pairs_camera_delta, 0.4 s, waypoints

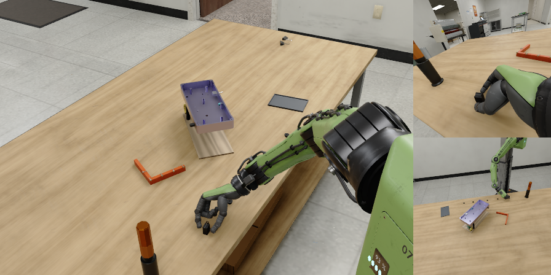R 0 253 1225, -27 96 -9, -90 -22 38, 16, tips 15 25 124, 15 68 125, 7 43 74, -10 40 66. Base. Camera 937, -4 -81 -58

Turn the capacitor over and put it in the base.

position x=-4 y=-42 z=-28 rotation rx=-1.1 ry=-8.6 rz=-6.9 grip=-1 thumb thumb_x=+0 thumb_y=+0 thumb_z=+0 index index_x=+0 index_y=+0 index_z=+0 middle middle_x=+0 middle_y=+0 middle_z=+0 ring ring_x=+0 ring_y=+0 ring_z=+0 | base forward=+0 left=+0 turn_left=+0.0
